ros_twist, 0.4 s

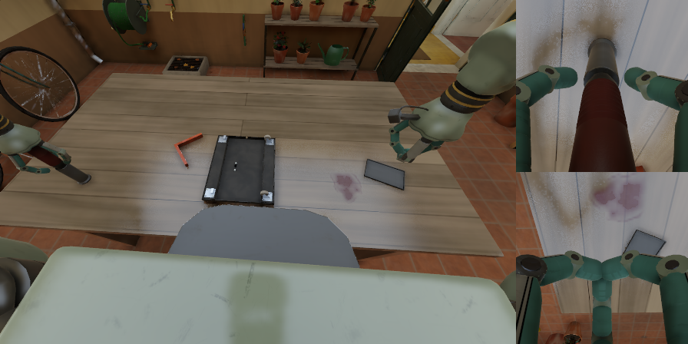R 390 -338 1018, 0 0 -100, 86 -51 0, 0, tips 0 -7 132, 6 3 131, -6 4 131. L 391 730 881, -1 1 -100, 74 67 0, 50, tips 0 32 146, 29 -18 146, -29 -16 146. Base. Camera 94 6 1366, 53 4 -85, 7 -100 0

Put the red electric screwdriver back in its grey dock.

right_twist: {linear: {x: 0.000, y: 0.000, z: 0.000}, angular: {x: 0.00, y: 0.00, z: 0.00}}
right_gripper: {position: 0.000}
right_thumb: {thumb_x: 0.000, thumb_y: 0.000, thumb_z: 0.000}
right_index: {index_x: 0.000, index_y: 0.000, index_z: 0.000}
right_middle: {middle_x: 0.000, middle_y: 0.000, middle_z: 0.000}
left_twist: {linear: {x: 0.001, y: 0.001, z: 0.043}, angular: {x: 0.00, y: 0.00, z: 0.00}}
left_gripper: {position: 0.067}
left_thumb: {thumb_x: 0.000, thumb_y: 0.028, thumb_z: 0.000}
left_index: {index_x: 0.025, index_y: -0.012, index_z: 0.001}
left_middle: {middle_x: -0.025, middle_y: -0.014, middle_z: 0.001}
cmd_vel: {linear: {x: 0.000, y: 0.000}, angular: {z: 0.000}}
